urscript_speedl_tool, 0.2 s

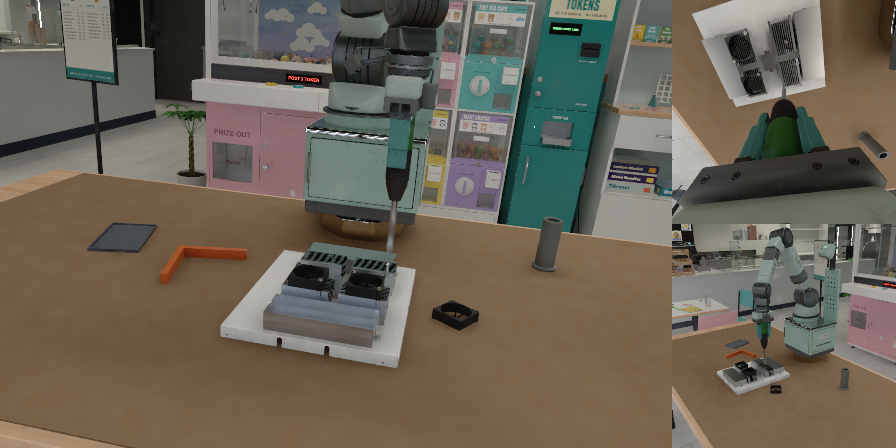R 110 173 828, 0 100 0, 26 0 97, 37. Camera 428, 2 33 94, 100 -7 0

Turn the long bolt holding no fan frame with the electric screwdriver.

speedl(in_tool([-0.001, 0.005, 0.000, 0.00, 0.00, 2.03]), a=5)
rq_move(255)
